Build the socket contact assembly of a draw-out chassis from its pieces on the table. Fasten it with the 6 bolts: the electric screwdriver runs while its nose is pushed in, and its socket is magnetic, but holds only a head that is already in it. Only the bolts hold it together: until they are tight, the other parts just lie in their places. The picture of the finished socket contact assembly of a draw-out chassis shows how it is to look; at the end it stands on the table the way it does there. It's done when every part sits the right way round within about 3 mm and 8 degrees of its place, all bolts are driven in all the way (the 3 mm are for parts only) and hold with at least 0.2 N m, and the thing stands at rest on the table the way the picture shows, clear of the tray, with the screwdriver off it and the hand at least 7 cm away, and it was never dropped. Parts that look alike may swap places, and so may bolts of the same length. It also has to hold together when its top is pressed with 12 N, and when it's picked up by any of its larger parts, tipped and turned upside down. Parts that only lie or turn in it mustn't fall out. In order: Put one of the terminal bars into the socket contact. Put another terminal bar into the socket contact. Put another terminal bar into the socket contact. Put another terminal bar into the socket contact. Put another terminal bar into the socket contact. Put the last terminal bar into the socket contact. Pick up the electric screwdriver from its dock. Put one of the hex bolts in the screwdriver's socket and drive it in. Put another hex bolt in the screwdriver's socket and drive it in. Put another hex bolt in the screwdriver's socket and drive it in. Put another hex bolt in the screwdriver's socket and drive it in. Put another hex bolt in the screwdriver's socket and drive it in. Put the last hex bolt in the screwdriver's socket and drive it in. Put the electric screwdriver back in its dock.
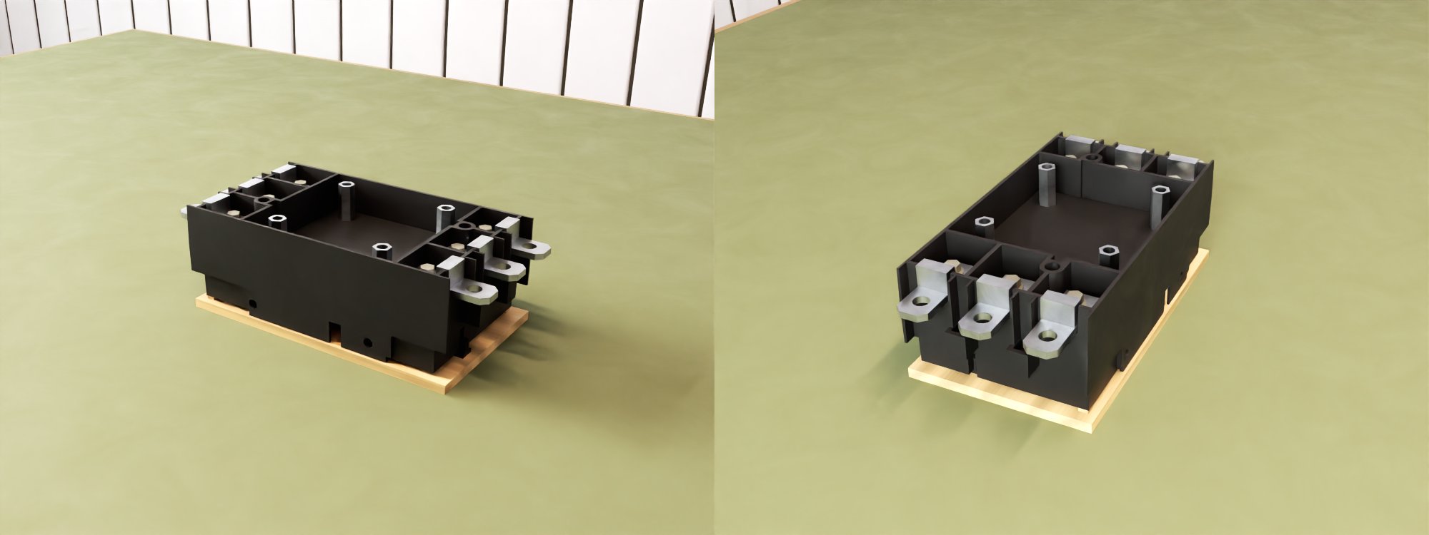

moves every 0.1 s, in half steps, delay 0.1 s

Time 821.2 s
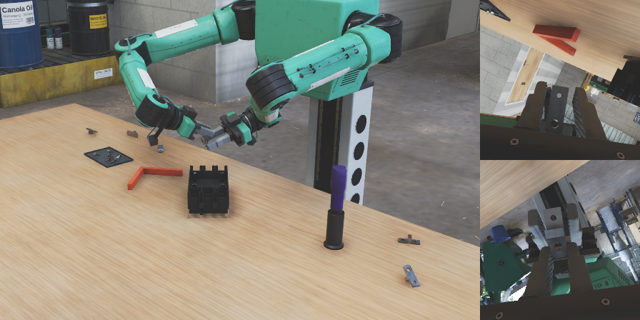C521 R480646679571545554451476584017e416601736 L475656679414533461547525416030e521595618

L521488510e513524490
R499496499499500501500 L541484508501498499500e519530485
R494492494496500501500 L560478496502496496500
R493492493494500500500 L551482490502496496500
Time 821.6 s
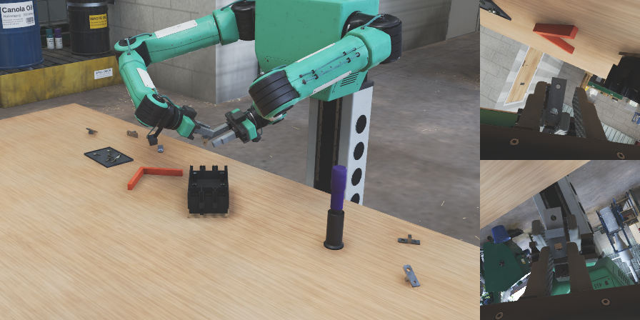C521 R480646679570546554451476584017e416601736 L481653680414534461548525416030e523599617

L526490495
hold
hold
hold
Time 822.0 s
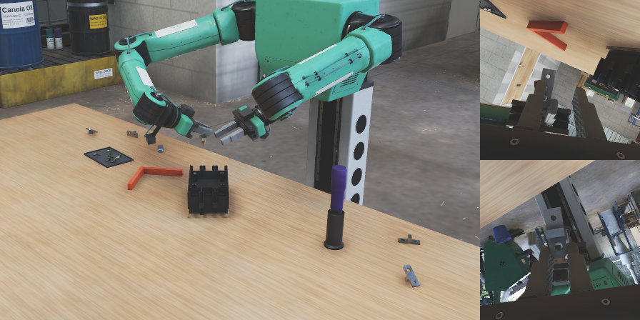C521 R479645678571547553451478584017e415600736 L486652679416536460550525417030e525600615

hold
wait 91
R503494500497500500500
R503488497493500501500
R504482493487498501500
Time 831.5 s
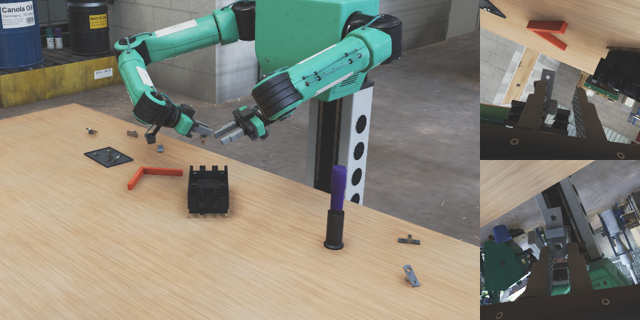C521 R479645678571547552451479585017e415600737 L486652679416535460550525417030e525600615

R506484489479496501500
R505488485470494501500e496488504
R503494480465492501500
R503500477462490501500
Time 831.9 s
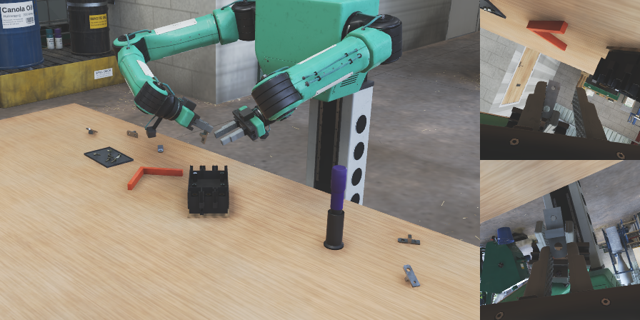C521 R479642675569556546448493585017e414598738 L486652679416535460550525417030e525600615

R503504477463490502500
R503504480465490503500
R503508480463490505500
R506510480462488506500
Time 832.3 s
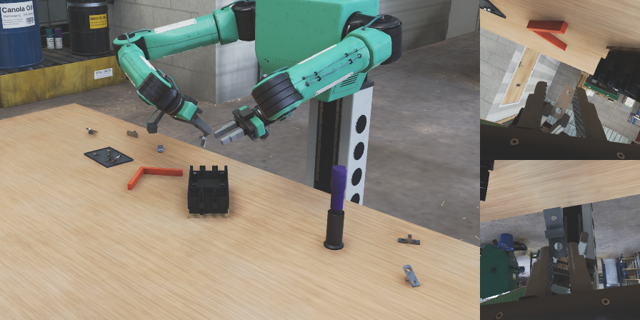C521 R479643671565568534442515580017e414598739 L486652679416535460550525417030e525600615

R506510480464488506500
R505510482464486506500
R503512483466486508500e498498507
R505512485466484511500
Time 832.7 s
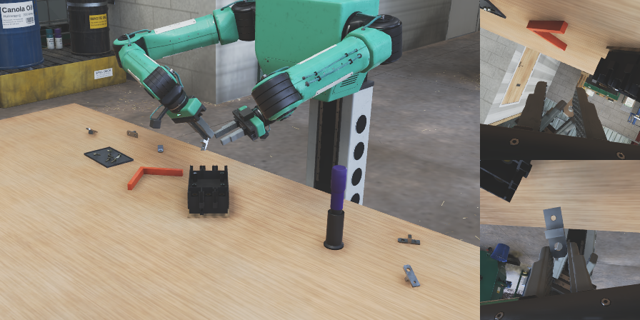C521 R480646667559578521434532568017e414599741 L486652679416535460550525417030e525600615

R505510482466484511500
R505510482466484511500
R503510483467484512500
R503510483469482513500
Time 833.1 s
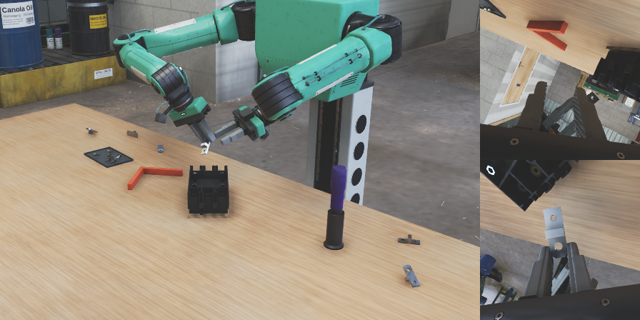C521 R480649663551586507424541550017e413599743 L486652679416535460550525417030e525600615

R503510483470482515500
R505512482470482515500
R505514482471482516500
R503514483470482518500
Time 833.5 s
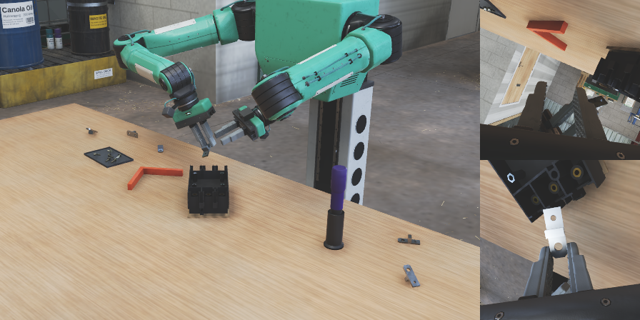C521 R480651659542591494414542530017e413600744 L486652679416535460550525417030e525600615

R503514486471482519500
R502514487474480519500
R503514486474480519500
R503516486475482521500
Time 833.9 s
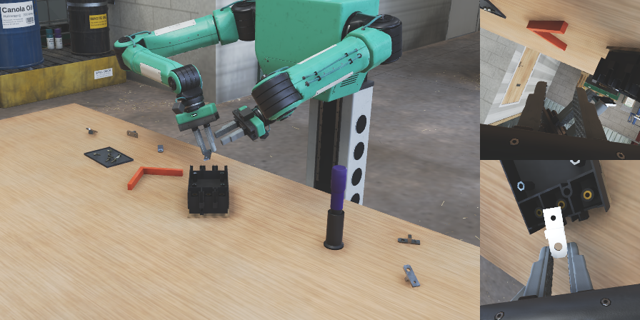C521 R480655656531593480406534510017e414601745 L486652679416535460550525417030e525600615

R504516490478486518500
R504516493486490514500
R504518499491494508500
R503514500
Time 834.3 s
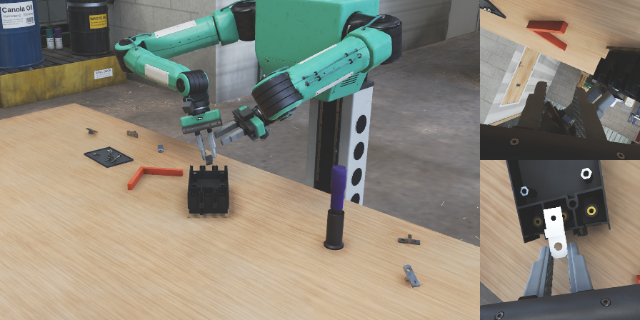C521 R481659654523593470403523497017e414602745 L486652679416535460550525417030e525600615

R501506501499498501500
hold
hold
hold
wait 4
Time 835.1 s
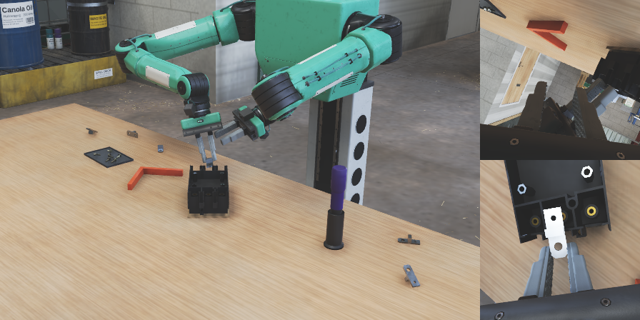C521 R481660654523593470403522496017e414603746 L486652679416535460550525417030e525600615

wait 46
R503500500
R503504500493502498500
R501506499487504498500e500506520
R500506500 L503498500
R500504500
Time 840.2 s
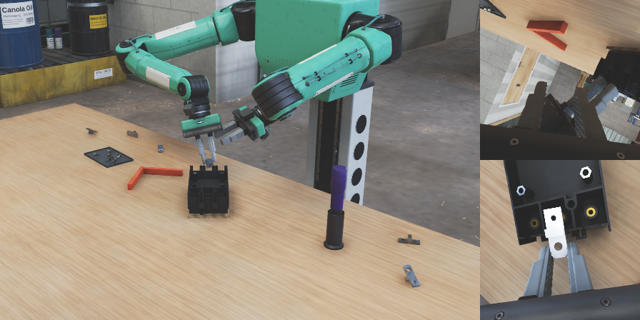C521 R481661654523591464403523496017e414604748 L486652679416535460550525417030e525600615

R500504500
R499502501500500506500
R499502501500500517500
R501502501499500525500
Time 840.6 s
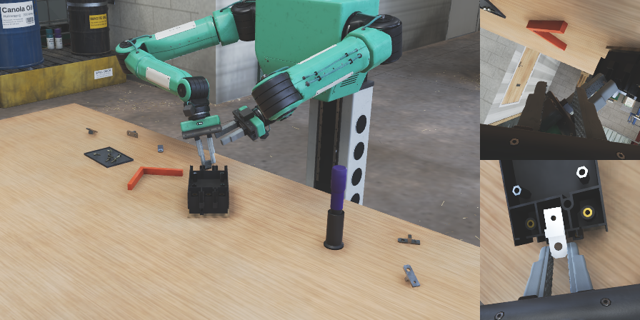C521 R480662654520591464402520496017e414604748 L486652679416535460550525417030e525600615

R501502501499500531500
R501500499498500527500
R501500499500500517500
R503502500
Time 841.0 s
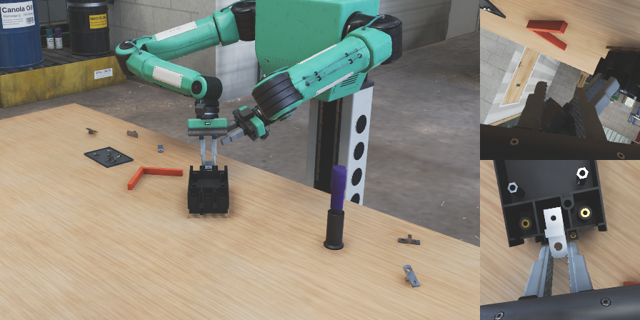C521 R480663654503593463400501496017e415604742 L486652679416535460550525417030e525600615

R501504501
R503508500
R504510499
R504508499
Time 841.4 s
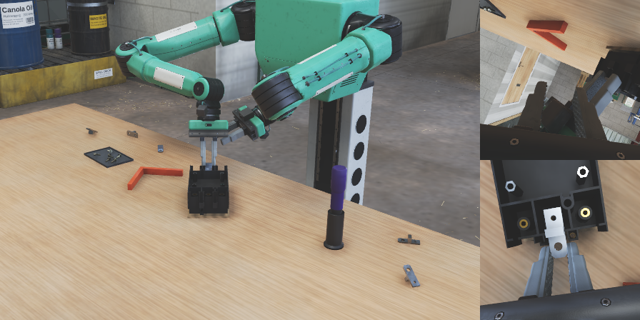C521 R480665654502593464400500496017e415605741 L486652679416535460550525417030e525600615

R503504500
R503502503
hold
R503500500
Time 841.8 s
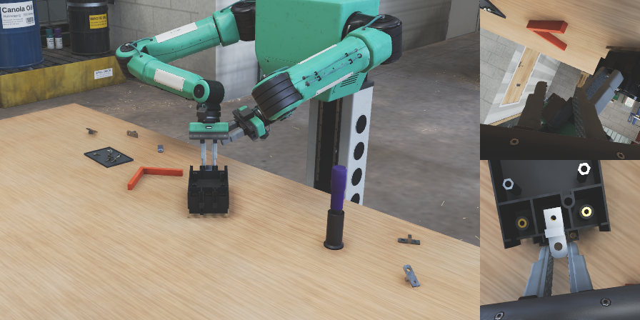C521 R480666654501593464400500496017e416606741 L486652679416535460550525417030e525600615

hold
hold
R503498500
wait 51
L509502492
L520506481501500499500
L535514458504494493500
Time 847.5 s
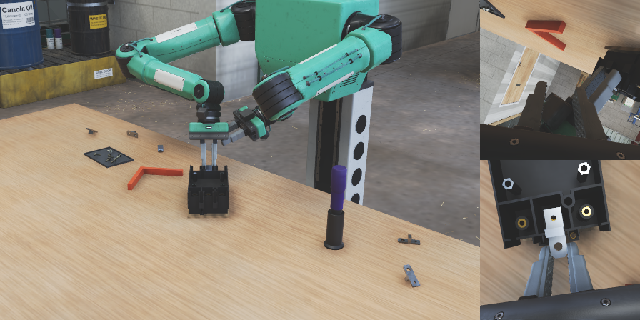C521 R480666654502593464400500496017e416606741 L487652678416536460550525417030e525600614

R501498499500500500515 L548520437510488488500
R501498499500500500506 L554522426516480482500
L553518428519476479500
R503500500 L551518432522472479500
